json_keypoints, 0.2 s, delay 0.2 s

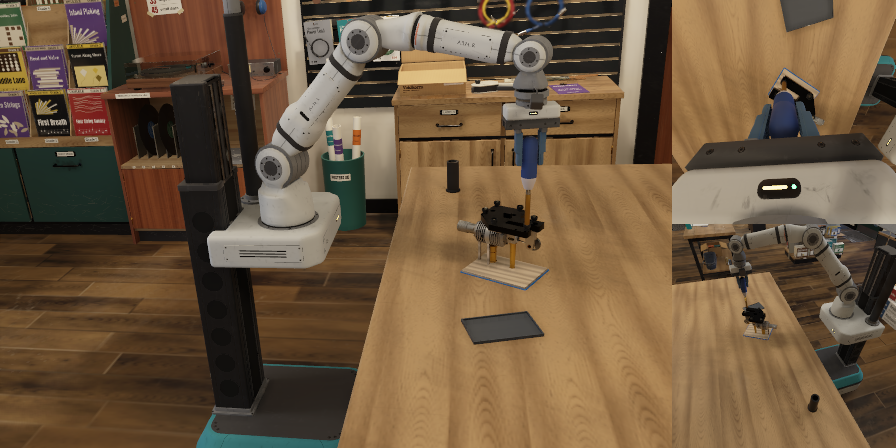R 665 -173 313, 0 -1 -100, -99 -12 0, 34. Base. Camera 529 -1617 758, -19 91 -38, 98 18 -7
{"arm": {"points": [664.8, -171.5, 432.7, 691.9, -169.5, 312.8, 638.5, -175.7, 312.6]}, "base": [0.0, 0.0, 0.000]}

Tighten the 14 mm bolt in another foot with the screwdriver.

{"arm": {"points": [664.9, -170.8, 428.4, 675.5, -171.2, 308.4, 655.2, -173.6, 308.3]}}
